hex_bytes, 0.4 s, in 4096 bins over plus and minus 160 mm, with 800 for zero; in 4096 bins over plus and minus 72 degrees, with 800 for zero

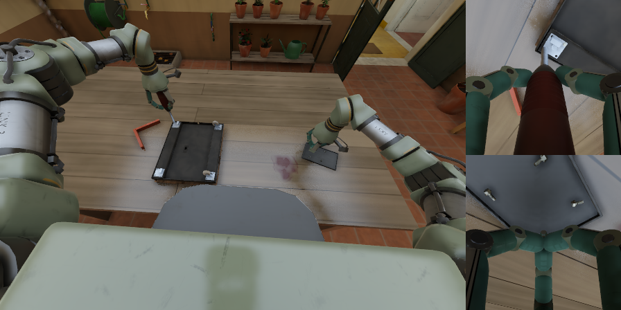R 360 577 410, -4 99 9, -100 -5 4, 0, tips 0 -7 132, 7 4 132, -7 4 133. L -291 455 547, 1 100 1, 84 -1 -55, 25, tips 0 22 145, 15 -12 144, -19 -8 144. Base. Camera 1366, 0 85 53, 100 0 0

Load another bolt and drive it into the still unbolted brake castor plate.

800800800800800800FFF80080080080080080080080080080E7F7783800800800EE180080080080080080080B7F37FF800800800
